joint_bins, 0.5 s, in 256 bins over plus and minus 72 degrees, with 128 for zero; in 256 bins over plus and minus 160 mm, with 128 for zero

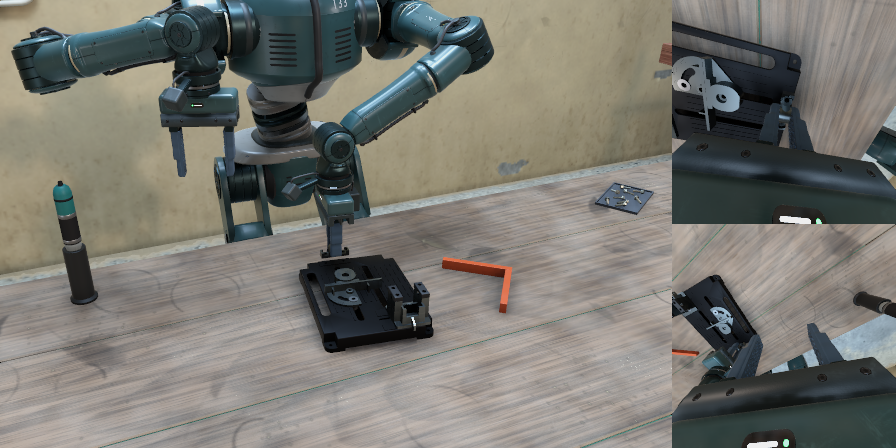R joints 86 62 -72 110 -87 104 69, 420 -290 276, 0 0 -100, -34 -94 0, 64. L joints 92 -1 -119 91 -89 61 -7, 375 -55 61, 0 0 -100, -99 15 0, 14. Torso joints 400. Base. Camera 1364 -460 655, -82 34 -45, 38 92 0

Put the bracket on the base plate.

128 128 128 128 128 128 128 147 127 128 127 127 127 127 128 14 128 128 128 128
